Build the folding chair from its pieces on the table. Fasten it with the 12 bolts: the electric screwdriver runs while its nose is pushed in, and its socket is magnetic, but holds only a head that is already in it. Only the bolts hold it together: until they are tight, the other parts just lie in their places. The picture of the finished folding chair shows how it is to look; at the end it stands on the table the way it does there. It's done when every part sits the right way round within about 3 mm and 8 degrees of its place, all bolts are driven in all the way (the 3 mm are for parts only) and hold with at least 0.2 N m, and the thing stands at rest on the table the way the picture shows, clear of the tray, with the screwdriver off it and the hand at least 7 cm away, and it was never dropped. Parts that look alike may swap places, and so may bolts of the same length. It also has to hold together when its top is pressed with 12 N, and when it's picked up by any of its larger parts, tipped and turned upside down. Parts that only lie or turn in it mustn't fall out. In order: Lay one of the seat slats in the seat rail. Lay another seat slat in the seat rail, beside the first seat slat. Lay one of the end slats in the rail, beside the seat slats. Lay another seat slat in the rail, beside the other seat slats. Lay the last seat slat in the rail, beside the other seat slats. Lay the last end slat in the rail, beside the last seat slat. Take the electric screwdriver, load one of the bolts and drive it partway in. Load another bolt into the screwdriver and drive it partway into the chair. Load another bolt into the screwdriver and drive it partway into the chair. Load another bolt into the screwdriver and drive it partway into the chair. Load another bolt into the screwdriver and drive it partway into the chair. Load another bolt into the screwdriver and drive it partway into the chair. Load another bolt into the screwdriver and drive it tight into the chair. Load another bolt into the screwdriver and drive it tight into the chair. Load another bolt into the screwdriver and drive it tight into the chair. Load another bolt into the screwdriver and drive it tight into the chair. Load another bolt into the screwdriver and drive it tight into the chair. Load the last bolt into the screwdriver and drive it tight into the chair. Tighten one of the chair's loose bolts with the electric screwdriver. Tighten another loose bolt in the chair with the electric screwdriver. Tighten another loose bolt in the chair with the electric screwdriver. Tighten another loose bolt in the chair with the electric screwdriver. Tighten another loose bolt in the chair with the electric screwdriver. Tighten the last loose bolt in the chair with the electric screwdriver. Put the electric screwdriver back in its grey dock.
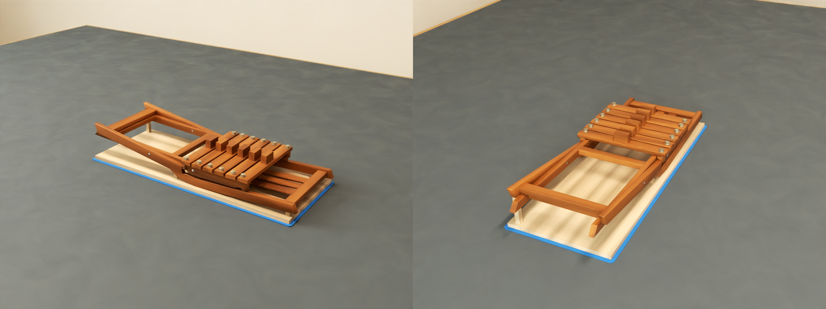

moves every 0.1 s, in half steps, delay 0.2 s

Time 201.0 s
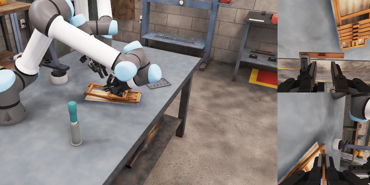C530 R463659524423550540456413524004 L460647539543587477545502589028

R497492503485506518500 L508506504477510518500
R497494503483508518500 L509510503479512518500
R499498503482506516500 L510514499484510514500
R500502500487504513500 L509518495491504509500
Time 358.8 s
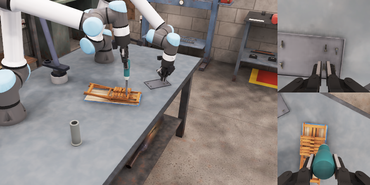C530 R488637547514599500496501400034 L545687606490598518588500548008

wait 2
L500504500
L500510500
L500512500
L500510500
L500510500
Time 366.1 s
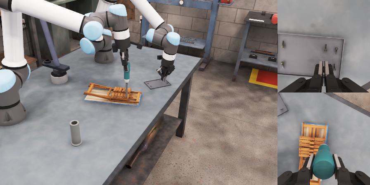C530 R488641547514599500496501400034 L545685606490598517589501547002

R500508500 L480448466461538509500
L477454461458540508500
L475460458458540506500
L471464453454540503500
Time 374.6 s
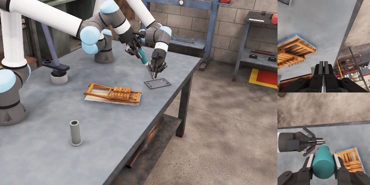C530 R506625557553583519463542417034 L526665572476570432583478448002

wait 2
R500500500497494499500
R500502500494486496500
R500502500492482494500
R500500500492482494500
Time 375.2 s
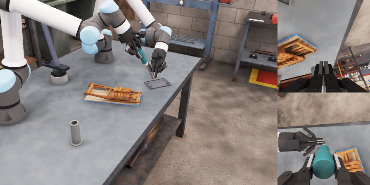C530 R506625557553583519465542416034 L526665572476569432583478448002

hold
R502500499503502501500
R502500499503506503500
hold
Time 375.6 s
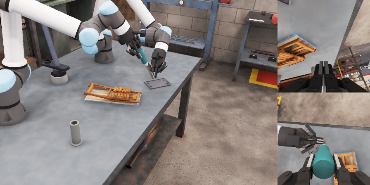C530 R506625557554582521476538411034 L526665572476569432583478448002

R500500500500502500500
hold
hold
hold
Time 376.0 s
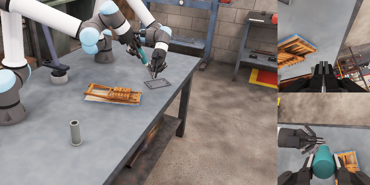C530 R506625557554582520473539412034 L526665572476569432583478448002

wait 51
L500500500500500500514
L500500500500500500503
R499498498 L499498503
R495490497 L501494508
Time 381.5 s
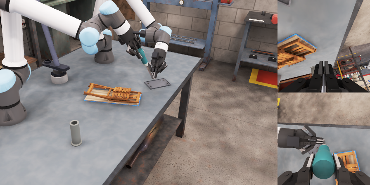C530 R506626557554582520473539412034 L526665572476569432583478448017

R491480497 L506486517503500501500
R486468496498498501500 L510474530505498503500
R479464501492494507500 L515470546515490506500
R473468515484488514500 L520476561532480513500
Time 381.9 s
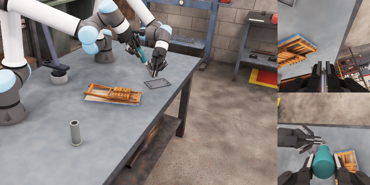C530 R504623557553582520473539412034 L527663575476570433583479448008

R472482530477482520500 L523488568544472519500
R470500542475480525500 L523500568553466518500
R471518546475480527500 L522514566556462515500
R473532547477478527500 L522520564556458511500
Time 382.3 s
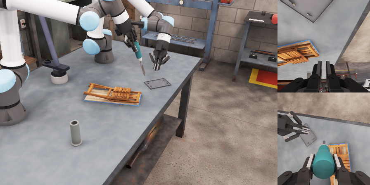C530 R499618561541590513479524405034 L531659588478582447592500461008

R480544542480478523500 L523526562555458507500
R491552535485482520500 L522532560554456505500
R499552522492490513500 L522538558552454499500
R499546511496494508500 L520546554553454495500
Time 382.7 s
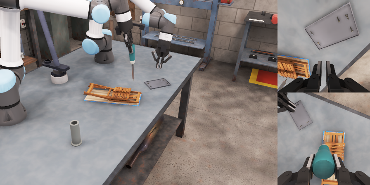C530 R493626570522598503492504400034 L536664602482596477598517495008

R499534504 L518554549550456492500
R498522501 L513562540543462490500
R500512500 L510562528532472489500
L505556515518484492500
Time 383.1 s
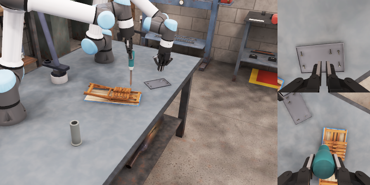C530 R493635572516599501496501400034 L540674614488599508594509533008

R500500500 L500548506509492495500
L499532503
L500518500
hold
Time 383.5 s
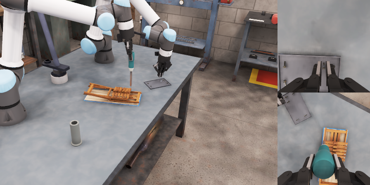C530 R493636572517599501496501400034 L541685617490598519590501543008

hold
L500500500
hold
hold
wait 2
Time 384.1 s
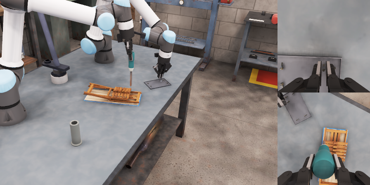C530 R493636572517599501496501400034 L541687617491598519590500543008

hold
hold
hold
hold
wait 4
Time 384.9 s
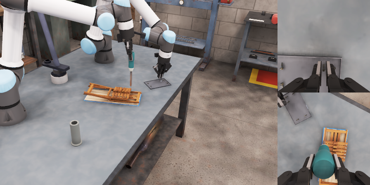C530 R493636572517599501496501400034 L541687617491598519590500543008

hold
hold
hold
hold
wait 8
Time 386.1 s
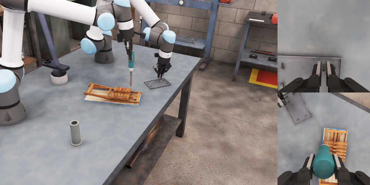C530 R493636572517599501496501400034 L541687617491598519590500543008

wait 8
L500502500
L501506497
L501512497
L501514497
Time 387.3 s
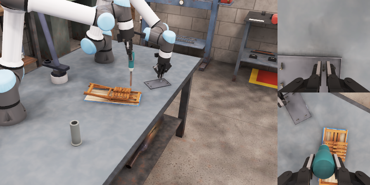C530 R493636572517599501496501400034 L541687617491598519590500543008

L502514499
L502512499
L500510500
L498506501
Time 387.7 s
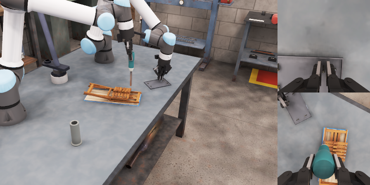C530 R493636572517599501496501400034 L541690616491598519590500543008

hold
hold
L500502500500500500495
hold
hold
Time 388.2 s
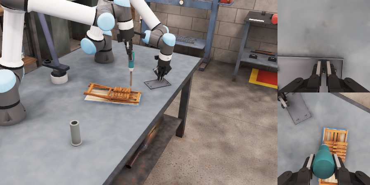C530 R493636572517599501496501400034 L541691616491598519590500543008

hold
hold
hold
hold
hold
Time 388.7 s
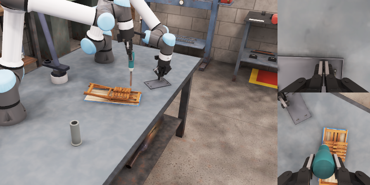C530 R493636572517599501496501400034 L541691616491598519590500543002

hold
hold
hold
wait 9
R497506499
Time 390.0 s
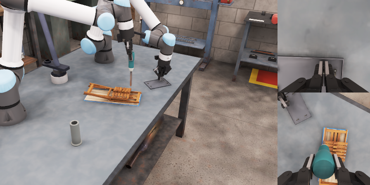C530 R493636572517599501496501400034 L541691616491598519590500543002

R497516497
R497514497
R499506498
hold
hold
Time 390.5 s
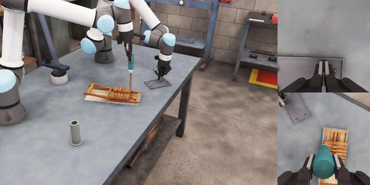C530 R493639572517599501496501400034 L541691616491598519590500543002

hold
hold
hold
hold
hold
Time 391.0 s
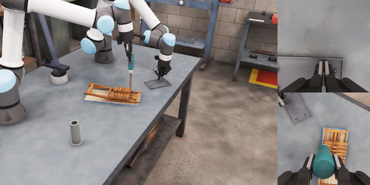C530 R493639572517599501496501400034 L541691616491598519590500543002

hold
R500500500
R500504500
R499508503
hold
R500500500
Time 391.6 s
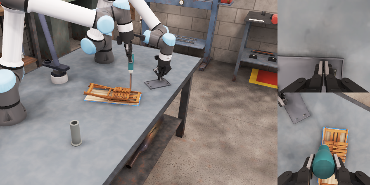C530 R493639572517599501496501400034 L541691616491598519590500543002

hold
hold
hold
hold
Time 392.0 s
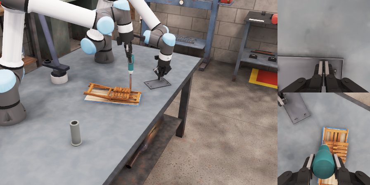C530 R493640572517599501496501400034 L541691616491598519590500543002

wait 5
R500502500 L498494501
R500504500 L497486499
R500508500 L499470498500502500500
R500510500 L501456496495506504500
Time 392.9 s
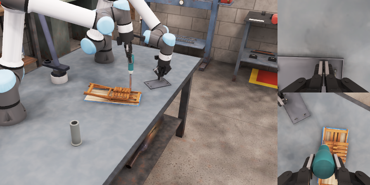C530 R493640572517599501496501400034 L541690616491598519590500543002

L496444487485514507500
L491442473473524509500
R500508500 L489444460465532510500
L484452453461536509500
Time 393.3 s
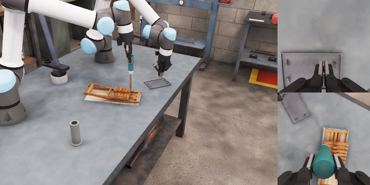C530 R493641572517599501496501400034 L541682615490598514592504538002

L479458444458538506500
L477464438457540504500
R500508500 L477470436454540501500
L477474438453538499500
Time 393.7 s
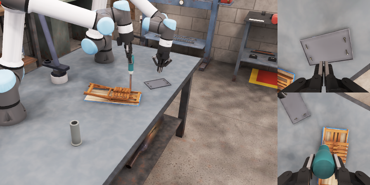C530 R493641572517599501496501400034 L537671605485598490598516510002

R498508501 L478478436452538495500
L480482435451536493500
R501508502 L478490436452534489500
L478498440453532486500
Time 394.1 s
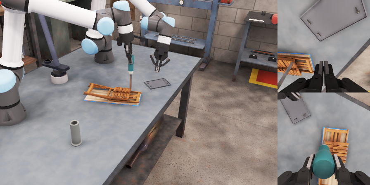C530 R493641572517599501496501400034 L532665591480591463596511475002

R500508500 L483510449455526485500
L487520462462522487500
R500508500 L492528475474514492500
L497532484484508495500
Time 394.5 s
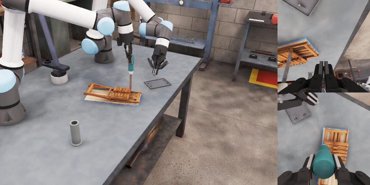C530 R493641572517599500496501400034 L528664578477577440588490453002

R500510500 L497526492
L499516498497500499500
hold
L500504500
